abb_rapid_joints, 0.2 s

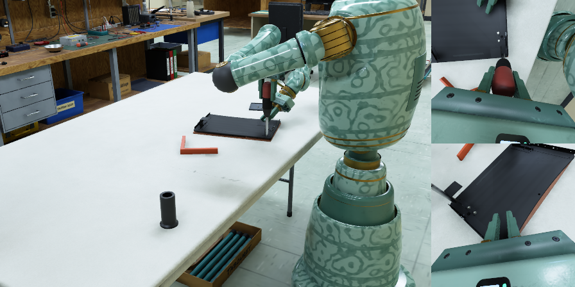R joints 84 41 -126 119 -4 -32 -88, 406 -57 30, 39 66 -64, 86 -50 0, 16. L joints 75 27 -74 129 127 -136 53, 339 78 170, 0 0 -100, -100 9 0, 36. Torso joints 296. Base. Camera -322 1530 648, 48 -79 -38, -86 -51 -2
T_ROB_R: MoveAbsJ [83.6,41.3,-126.4,118.5,-3.8,-31.6,-88.3], vmax, fine, tool0;
T_ROB_R: g_MoveTo 15.6;
T_ROB_L: MoveAbsJ [74.9,26.5,-74.2,128.6,127.0,-135.8,53.0], vmax, fine, tool0;
T_ROB_L: g_MoveTo 36.5;
Set_torso [296.2];
Set_base [0.0,0.0,0.0];

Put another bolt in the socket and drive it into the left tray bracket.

T_ROB_R: MoveAbsJ [83.7,41.1,-126.6,118.3,-3.5,-31.7,-88.3], vmax, fine, tool0;
T_ROB_L: MoveAbsJ [74.0,26.6,-74.2,128.4,126.0,-135.8,52.4], vmax, fine, tool0;
T_ROB_L: g_MoveTo 26.5;
